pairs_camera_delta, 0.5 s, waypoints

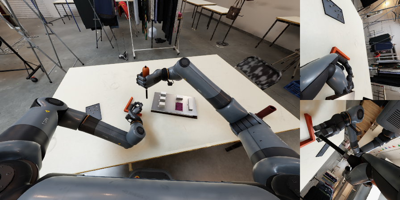R -71 -119 540, -86 -33 40, -51 70 -50, 0, tips 38 56 106, 24 36 71, 6 35 70, -12 31 65. L -69 17 644, 41 -76 51, 70 -9 -70, 0, tips 17 -39 107, 24 -50 109, 6 -44 65, -13 -42 58. Base. Camera 602, 0 -64 -77

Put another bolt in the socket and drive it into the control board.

R: position x=-58 y=+18 z=-5 rotation rx=-0.3 ry=-6.3 rz=-8.7 thumb thumb_x=-1 thumb_y=+4 thumb_z=-2 index index_x=+1 index_y=+11 index_z=-14 middle middle_x=+0 middle_y=+11 middle_z=-12 ring ring_x=-1 ring_y=+11 ring_z=-14 | L: position x=-1 y=+0 z=-1 rotation rx=-0.1 ry=+0.1 rz=+0.0 thumb thumb_x=+1 thumb_y=-4 thumb_z=-2 index index_x=+0 index_y=+4 index_z=-2 middle middle_x=+0 middle_y=+0 middle_z=+0 ring ring_x=+0 ring_y=+1 ring_z=+1 | base forward=+0 left=+0 turn_left=+0.0
